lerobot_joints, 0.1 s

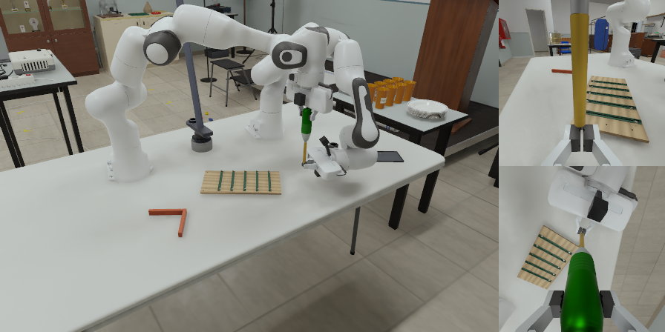R joints 28 33 26 78 -16 74 -35, 541 155 314, 1 -3 -100, 100 1 1, 36. L joints -20 47 20 111 60 89 28, 543 166 110, -35 -94 -1, -94 35 0, 2. Camera 1429 -676 786, -73 48 -49, 55 83 0
{"right_j1.pos": 28.3, "right_j2.pos": 32.6, "right_j3.pos": 25.9, "right_j4.pos": 77.9, "right_j5.pos": -15.6, "right_j6.pos": 74.1, "right_j7.pos": -35.2, "right_grip.pos": 45, "left_j1.pos": -19.8, "left_j2.pos": 46.5, "left_j3.pos": 20.0, "left_j4.pos": 110.8, "left_j5.pos": 60.3, "left_j6.pos": 88.5, "left_j7.pos": 28.2, "left_grip.pos": 3}

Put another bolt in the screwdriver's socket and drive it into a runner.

{"right_j1.pos": 28.4, "right_j2.pos": 32.6, "right_j3.pos": 26.0, "right_j4.pos": 77.1, "right_j5.pos": -15.4, "right_j6.pos": 75.1, "right_j7.pos": -35.1, "right_grip.pos": 0, "left_j1.pos": -19.9, "left_j2.pos": 46.3, "left_j3.pos": 20.1, "left_j4.pos": 110.8, "left_j5.pos": 60.5, "left_j6.pos": 88.8, "left_j7.pos": 28.3, "left_grip.pos": 6}
